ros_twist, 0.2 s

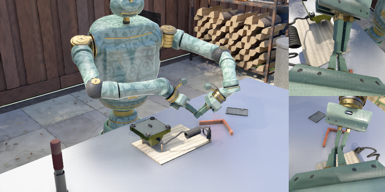R 505 164 877, 19 73 -66, 96 -1 27, 7. L 515 181 855, -29 -66 -69, -91 42 -3, 6. Base. Camera 1804 -674 1623, -84 38 -40, 42 91 -2

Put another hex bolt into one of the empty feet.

right_twist: {linear: {x: 0.000, y: 0.000, z: 0.000}, angular: {x: 0.00, y: 0.00, z: 0.00}}
right_gripper: {position: 0.000}
left_twist: {linear: {x: -0.001, y: 0.001, z: -0.003}, angular: {x: 0.02, y: -0.01, z: 0.00}}
left_gripper: {position: 0.019}
cmd_vel: {linear: {x: 0.000, y: 0.000}, angular: {z: 0.00}}
